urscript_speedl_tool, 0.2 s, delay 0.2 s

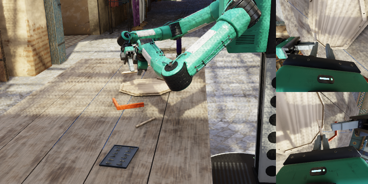R -56 472 1844, 18 72 -67, 20 -70 -69, 8. L -17 462 1792, -19 74 64, 3 66 -75, 27. Base. Camera 589, -2 31 95, 100 5 0

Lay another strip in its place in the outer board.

speedl(in_tool([0.015, -0.153, -0.060, 0.78, 0.11, -0.49]), a=5) # right
rq_move(255) # right
speedl(in_tool([0.032, 0.170, -0.101, -0.30, 0.17, 1.10]), a=5) # left
rq_move(200) # left
set_base([0.000, 0.000, 0.00])
